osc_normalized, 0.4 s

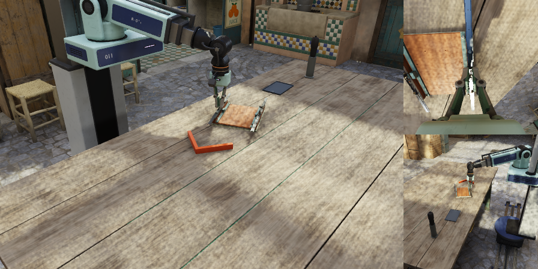R 512 181 60, 0 0 -100, -91 -41 0, 6. Base. Camera 1292 -750 610, -60 63 -50, 73 68 0

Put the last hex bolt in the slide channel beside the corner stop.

[0.000, 0.000, -0.036, 0.000, 0.000, 0.000, 0.87, 0.000, 0.000, 0.000]
